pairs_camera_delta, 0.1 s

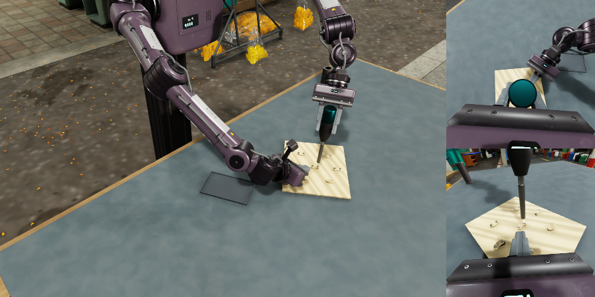R 257 65 1099, 71 3 70, 60 50 -63, 0. L 296 -58 1013, -19 98 11, -94 -22 27, 35. Base. Camera 772, -1 -77 -64

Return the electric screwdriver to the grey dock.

R: position x=-2 y=+5 z=+5 rotation rx=-0.2 ry=-0.6 rz=+0.8 | L: position x=+0 y=+0 z=+0 grip=-35 | base forward=+0 left=+0 turn_left=+0.0
